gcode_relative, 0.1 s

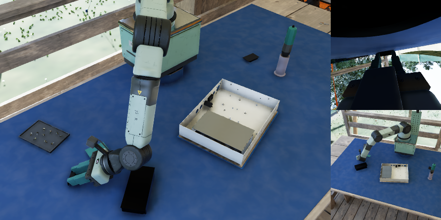R 252 -572 19, -62 -60 -50, 70 -71 0, 31. Camera 876 -760 830, -55 49 -68, 67 74 0

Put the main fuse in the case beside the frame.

G91 G1 X0.1 Y0.0 Z2.1 A0.0 B0.0 C0.0 S0.4
